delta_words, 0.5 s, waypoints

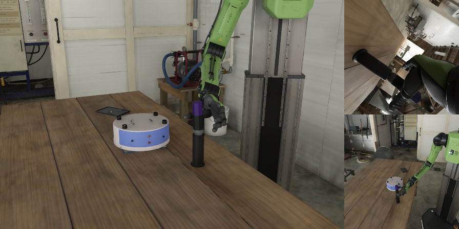R 91 360 1034, -65 11 -75, 76 11 -64, 96, tips 15 -13 123, 21 104 125, 4 106 125, -12 107 122. Base. Camera 508, 0 31 95, 100 1 0

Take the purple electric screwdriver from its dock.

R left 52 up 1 near 48 cw 4t500501500i500502499m500500500r500500500
